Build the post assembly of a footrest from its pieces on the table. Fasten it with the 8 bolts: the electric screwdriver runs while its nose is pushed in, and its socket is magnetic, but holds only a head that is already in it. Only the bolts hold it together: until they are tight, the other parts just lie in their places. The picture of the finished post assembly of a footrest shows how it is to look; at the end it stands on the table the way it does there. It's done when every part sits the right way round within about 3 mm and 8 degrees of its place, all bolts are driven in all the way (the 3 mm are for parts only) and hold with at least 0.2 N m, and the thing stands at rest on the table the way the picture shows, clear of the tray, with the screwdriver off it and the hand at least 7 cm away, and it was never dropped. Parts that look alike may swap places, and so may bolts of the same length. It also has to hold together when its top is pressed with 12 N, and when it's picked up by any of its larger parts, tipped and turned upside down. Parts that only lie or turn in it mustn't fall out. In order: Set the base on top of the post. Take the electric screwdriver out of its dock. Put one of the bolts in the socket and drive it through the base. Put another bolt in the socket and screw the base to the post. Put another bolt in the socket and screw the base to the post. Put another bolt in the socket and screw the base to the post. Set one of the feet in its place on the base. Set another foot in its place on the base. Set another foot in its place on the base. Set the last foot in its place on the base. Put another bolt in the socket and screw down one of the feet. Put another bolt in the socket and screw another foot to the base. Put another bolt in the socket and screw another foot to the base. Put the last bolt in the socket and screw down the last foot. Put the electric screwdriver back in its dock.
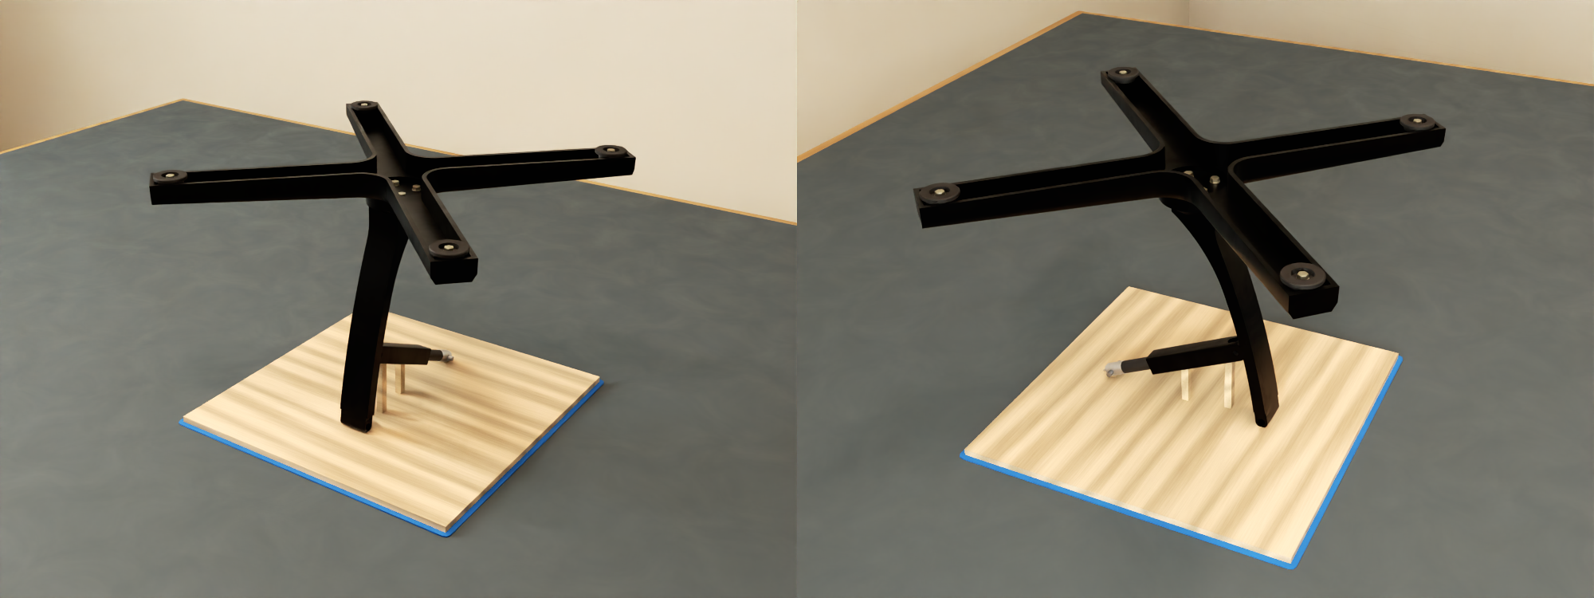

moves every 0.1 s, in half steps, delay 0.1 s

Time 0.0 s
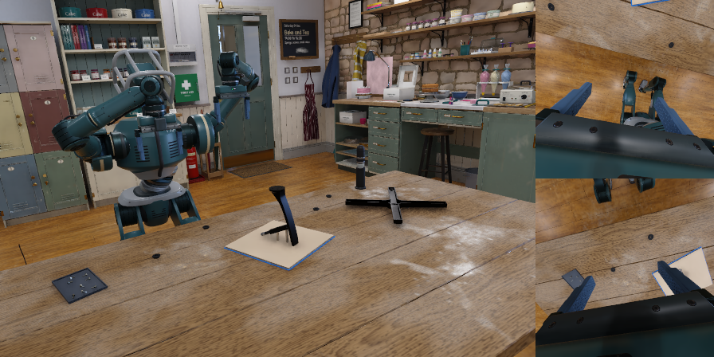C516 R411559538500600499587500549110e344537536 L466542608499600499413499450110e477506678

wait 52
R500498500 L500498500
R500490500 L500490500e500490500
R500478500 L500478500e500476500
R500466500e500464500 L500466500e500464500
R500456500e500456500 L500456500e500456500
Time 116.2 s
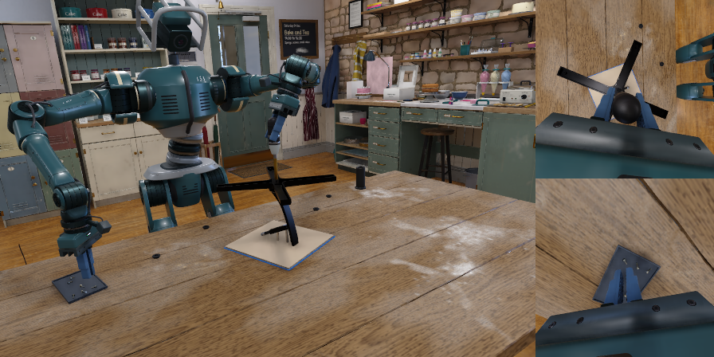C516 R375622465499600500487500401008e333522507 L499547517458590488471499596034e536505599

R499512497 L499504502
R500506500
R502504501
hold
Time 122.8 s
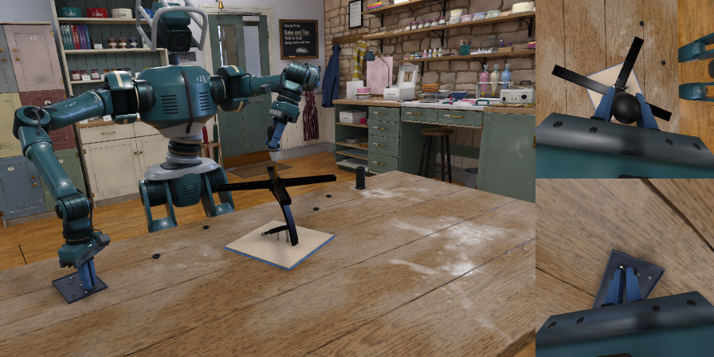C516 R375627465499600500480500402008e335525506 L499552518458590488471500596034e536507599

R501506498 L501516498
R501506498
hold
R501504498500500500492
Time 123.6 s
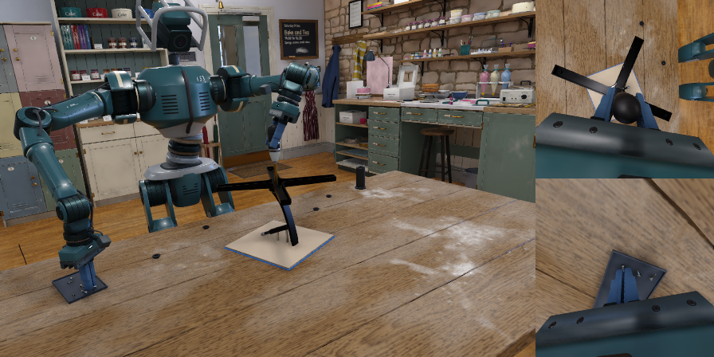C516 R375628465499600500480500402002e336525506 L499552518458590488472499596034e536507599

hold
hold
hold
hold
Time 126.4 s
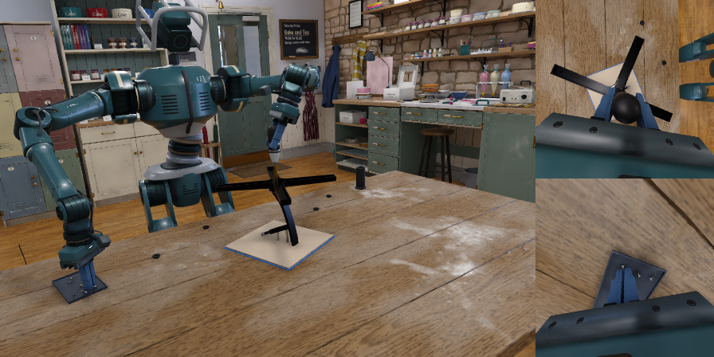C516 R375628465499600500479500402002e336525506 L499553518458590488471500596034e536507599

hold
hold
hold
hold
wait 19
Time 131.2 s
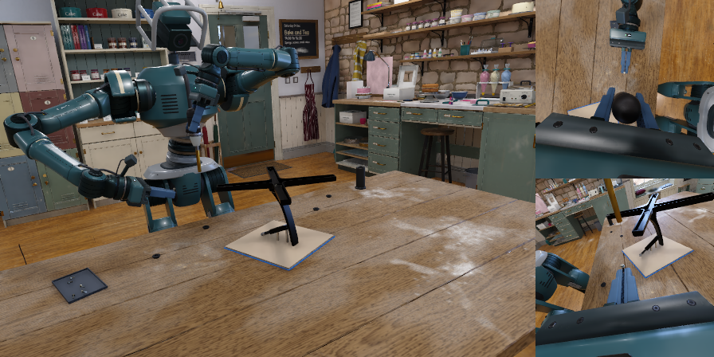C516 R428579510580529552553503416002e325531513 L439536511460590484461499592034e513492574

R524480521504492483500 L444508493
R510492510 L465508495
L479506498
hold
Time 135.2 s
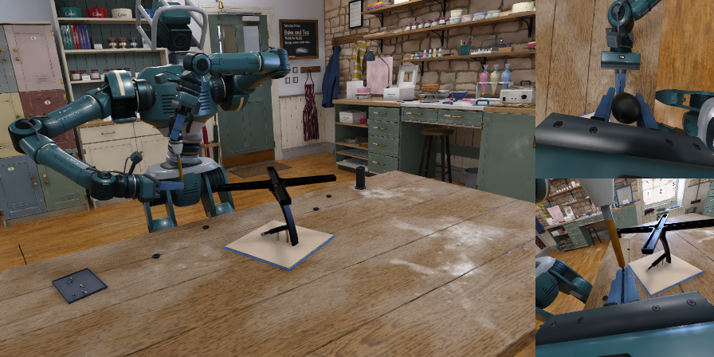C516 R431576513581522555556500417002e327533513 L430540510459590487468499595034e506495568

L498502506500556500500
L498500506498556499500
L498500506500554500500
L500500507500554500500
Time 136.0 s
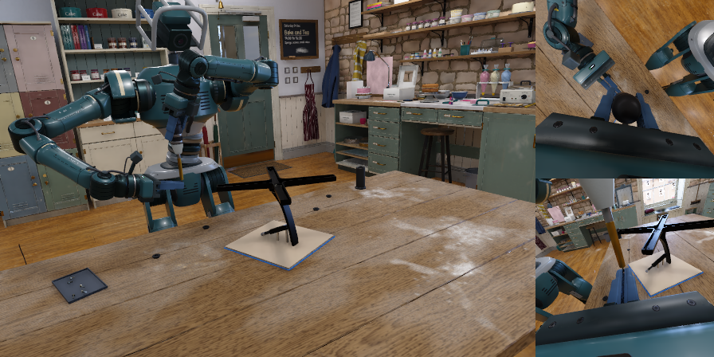C516 R431576513581521555557500417001e326533513 L429541512461590520545499589034e494501561

L504498505499554502500
L504498505499554502500
L504498505499554502500
L503498502500538500500
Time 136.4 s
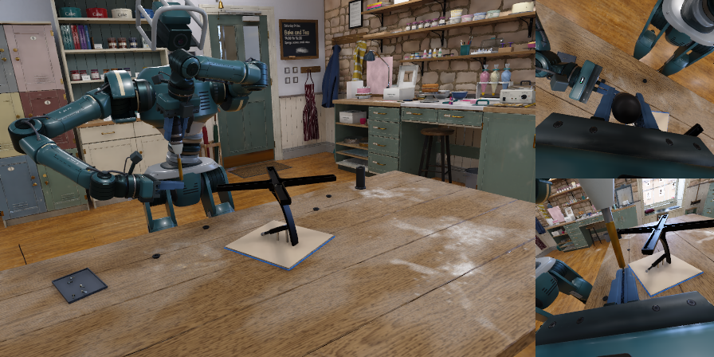C516 R431576513581521555557500417002e326533513 L429541513472590533576500565034e485502558

L502498501500516500500
hold
hold
hold
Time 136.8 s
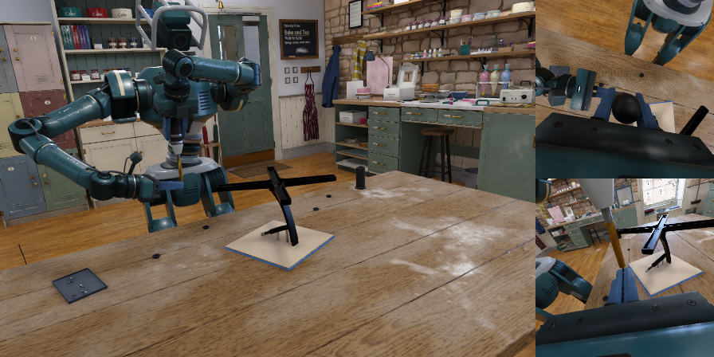C516 R431576513581522555557500417002e327533513 L429541514476590536583500555034e483502558

hold
hold
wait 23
R500502500499500502514
R500502500499500502507
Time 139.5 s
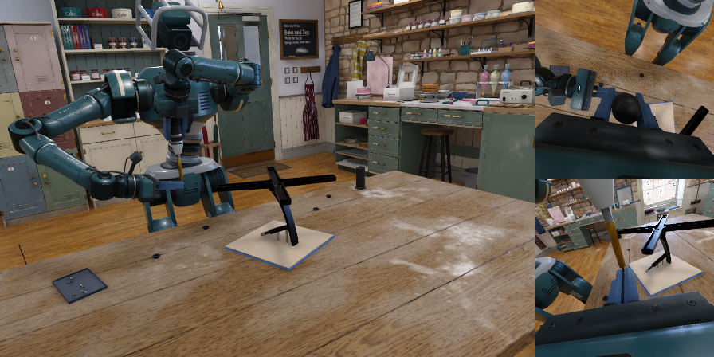C516 R431576513581522555556500417003e327533513 L429541513476590536583500555034e483502558

hold
hold
hold
R493500495 L507496500500498500500
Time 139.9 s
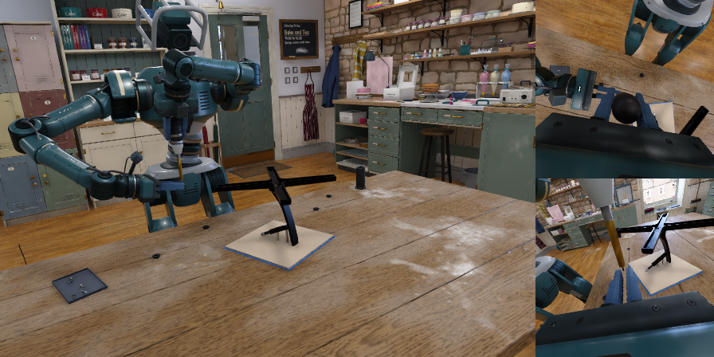C516 R431576513580522555557500417008e327533513 L429541513476590536583500555034e483502558

R481502489 L516492501500494500500
R460510477495500507500 L538488501500484500500
R444520469491500513500 L559488502500472500500
R428534463484500523500 L579492501500458500500
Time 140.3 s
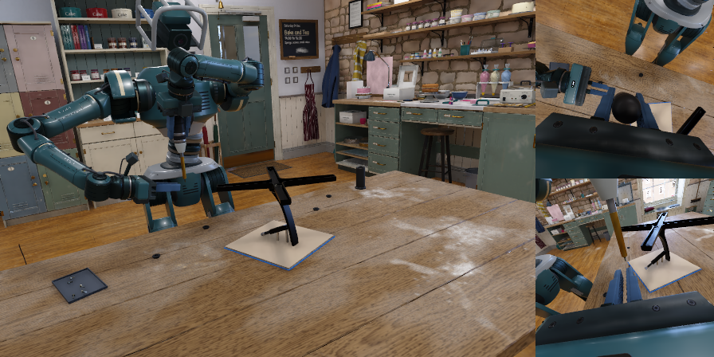C516 R425577510580526555556500417008e323531514 L434539514473590534579500562034e491501560

R419544462480500533500 L588498502500450500500
R413546460475500536500 L594500501500448500500
R411548461474500538500 L595500502500446500500
R411548461474500538500e477470513 L595498502502446501500
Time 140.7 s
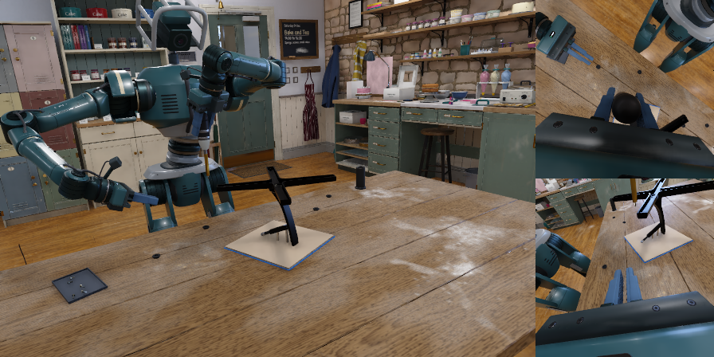C516 R408586501571551548556500417008e317525518 L453539513463590522552500585034e511502570

R413548460474500538500 L597498500502446501500
R413546460474500538500 L595498499500448500500
R409546462476500539500 L596496498500446500500
R408546461476500539500 L597496500501446498500
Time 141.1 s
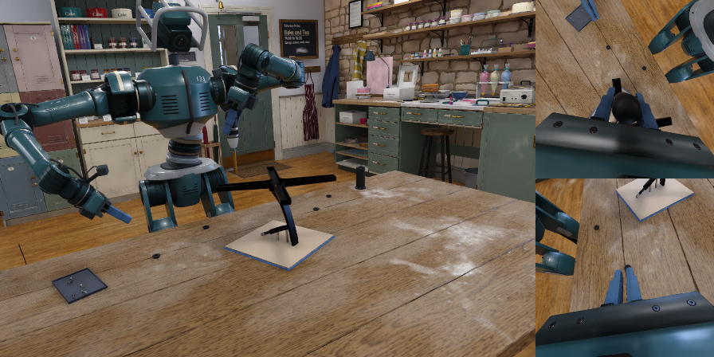C516 R390596493554576537556501417008e313521521 L474539513456590507515500599034e525503582

R407546459474500538500 L595498499501448498500
R408546457474500538500 L579506501500458500500
R410546458474502538500 L560514500500468500500
R415554461473502540500 L536526500500480500500
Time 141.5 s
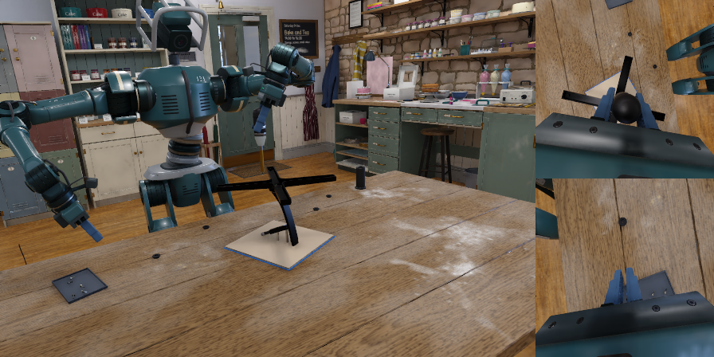C516 R371606485530593521555501417008e311520523 L493540514457590492481499598034e532503592

R422560466474500538500 L514534500
R437562472477500533500 L504532501500498500500
R453560477481500528500 L502522501
R473546486486500520500e516508484 L500512500
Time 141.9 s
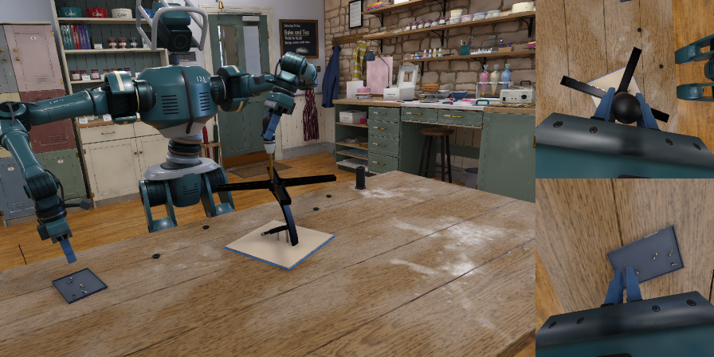C516 R356618478506600504555500416008e312522522 L496546514457590489474499597034e534506594

R486530493493500510500 L500508500e502498501
R495516497e507502493 L500504500
R497510501 L500502500e501496503
R501508503
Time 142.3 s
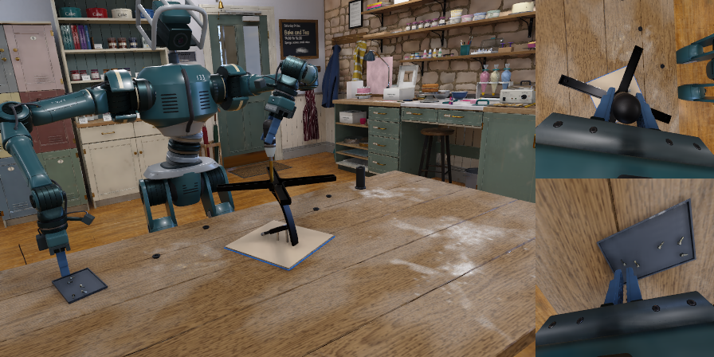C516 R353624476499600500555500416008e314523520 L496549514457590489474499597034e534507594

hold
hold
hold
hold
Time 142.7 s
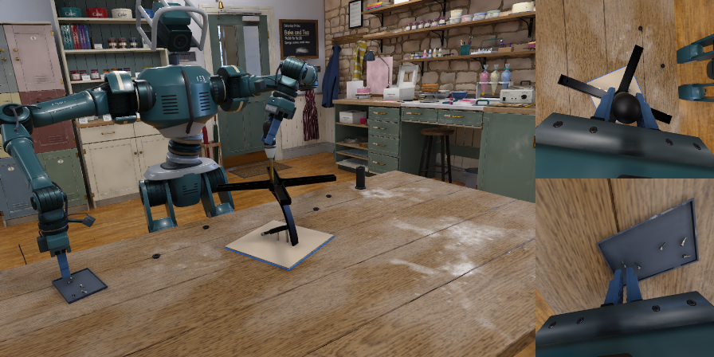C516 R353625477499600500555500416008e315522519 L496548514457590489474499597034e534506594

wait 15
L500500500
L501506503
L501512503
hold
hold
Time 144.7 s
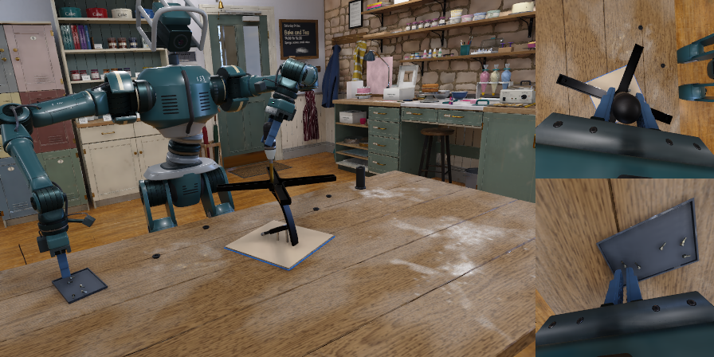C516 R353625477499600500555500416008e315522520 L496550514457590489474499597034e534507594

hold
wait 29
L500500500
L500504500
L500508500
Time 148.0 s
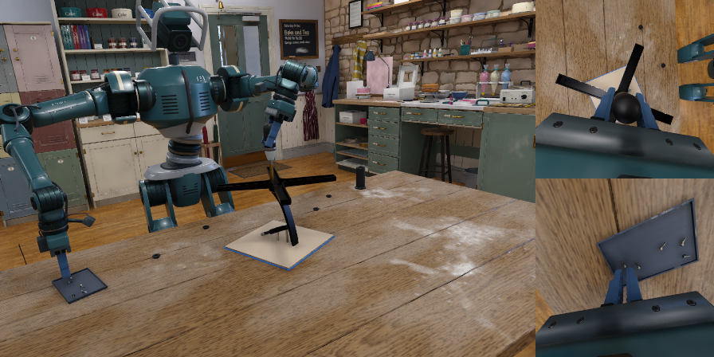C516 R353625477499600500555500416008e315522520 L496550514457590489474499597034e534507594

L500508500
L500512500
L500514500
L500516500
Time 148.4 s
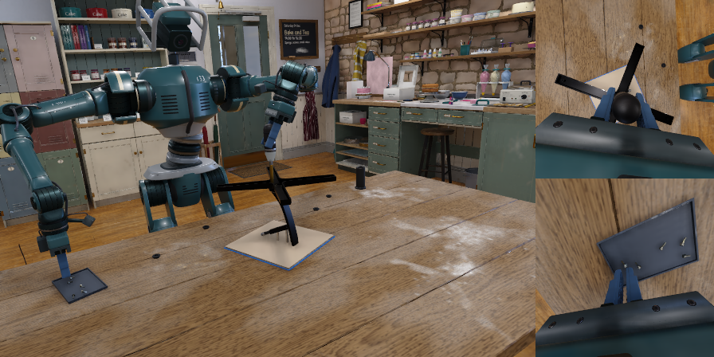C516 R353624477499600500555500416008e315522519 L496551514457590489474499597034e534508594

L500516500
L501516498
hold
hold
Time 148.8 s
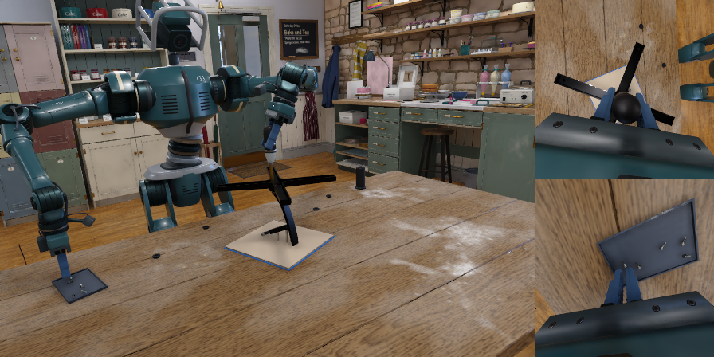C516 R353624477499600500555500416008e315522519 L496552514457590489474499597034e534508594

hold
hold
hold
hold
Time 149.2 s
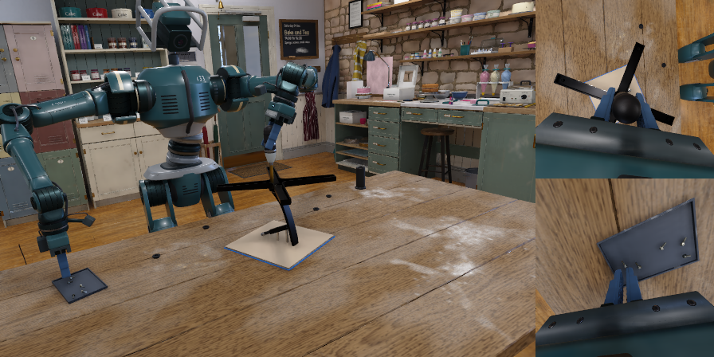C516 R353625477499600500555500416008e315522519 L496552514457590490474499597034e534508594

L500514500
hold
hold
hold
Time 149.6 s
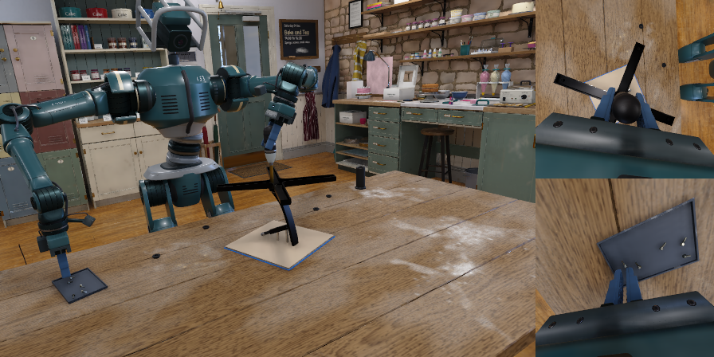C516 R353624477499600500555500416008e315522519 L496552514457590489474499597034e534508594

L500516500
hold
hold
hold
